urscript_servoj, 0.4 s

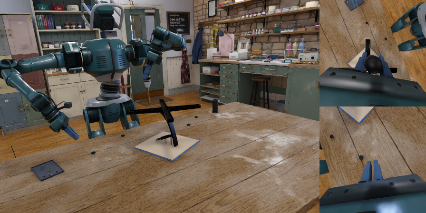R joints 80 73 -107 97 -61 47 -70, 432 -309 132, 13 54 -83, 97 -25 -1, 7. L joints 99 26 -88 78 -59 89 110, 477 46 368, -25 -35 -90, -82 57 0, 34. Torso joints 450. Base. Camera 1445 -425 515, -84 47 -27, 50 86 -6
servoj([1.3933, 1.2771, -1.8730, 1.6975, -1.0675, 0.8117, -1.2292]) # right
rq_move(238) # right
servoj([1.7328, 0.4452, -1.5306, 1.3637, -1.0351, 1.5582, 1.9265]) # left
rq_move(175) # left
set_torso([0.450])
set_base([0.000, 0.000, 0.0000])

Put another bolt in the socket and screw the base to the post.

servoj([1.5347, 1.1712, -2.0736, 1.5965, -1.4546, 0.8979, -0.7478]) # right
rq_move(235) # right
servoj([1.7382, 0.6291, -1.5558, 1.4123, -1.0756, 1.4731, 2.1104]) # left
rq_move(255) # left
set_torso([0.447])
set_base([0.000, 0.000, 0.0001])
